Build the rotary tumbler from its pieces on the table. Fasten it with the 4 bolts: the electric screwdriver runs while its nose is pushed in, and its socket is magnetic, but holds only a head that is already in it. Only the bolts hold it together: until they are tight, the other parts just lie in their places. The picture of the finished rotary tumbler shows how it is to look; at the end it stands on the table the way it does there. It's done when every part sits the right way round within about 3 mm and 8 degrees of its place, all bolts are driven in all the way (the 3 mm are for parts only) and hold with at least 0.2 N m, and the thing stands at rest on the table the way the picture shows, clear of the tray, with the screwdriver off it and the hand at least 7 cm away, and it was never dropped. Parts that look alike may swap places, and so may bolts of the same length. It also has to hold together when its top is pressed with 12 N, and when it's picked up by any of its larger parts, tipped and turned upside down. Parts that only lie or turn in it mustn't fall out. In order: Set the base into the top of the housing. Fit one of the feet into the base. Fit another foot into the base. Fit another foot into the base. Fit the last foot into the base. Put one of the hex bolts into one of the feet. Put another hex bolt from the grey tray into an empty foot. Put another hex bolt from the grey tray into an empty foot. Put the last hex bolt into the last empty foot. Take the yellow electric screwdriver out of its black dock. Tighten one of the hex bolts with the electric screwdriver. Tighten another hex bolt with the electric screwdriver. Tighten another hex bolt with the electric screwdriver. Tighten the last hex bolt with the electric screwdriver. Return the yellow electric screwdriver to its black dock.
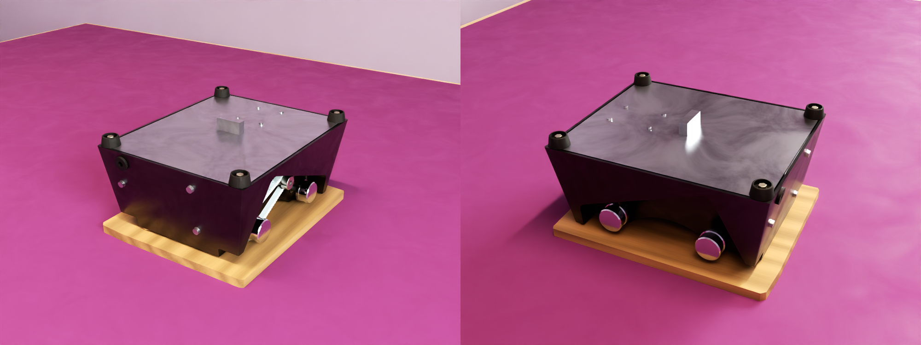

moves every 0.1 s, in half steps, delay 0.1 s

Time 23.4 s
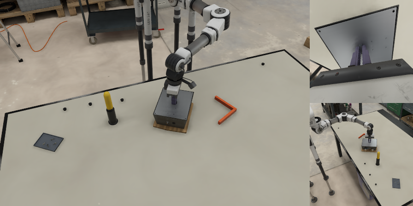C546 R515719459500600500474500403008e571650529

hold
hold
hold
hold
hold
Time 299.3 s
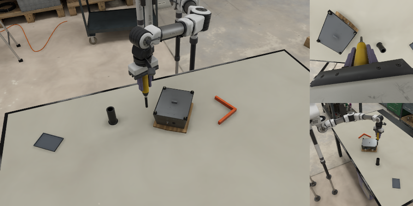C546 R486678441500600500420500440030e543638507

R548536491
R519530497
R503516500
hold
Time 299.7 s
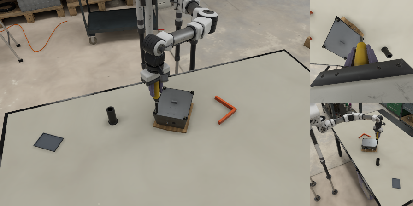C546 R494685439500600500420500440030e551642508

hold
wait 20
R497500508
R492504518
R488504520
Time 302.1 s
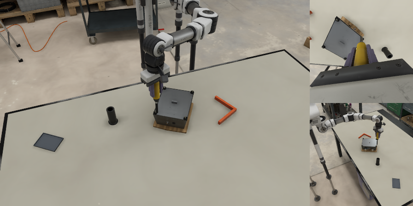C546 R494685440500600500420500439030e552642508

R490504513
R495502507
R500504503
hold
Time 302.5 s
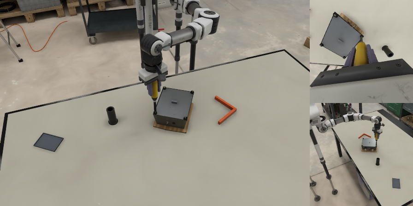C546 R492687443500600500420500440030e553643508

R500502500
R500502500
hold
hold
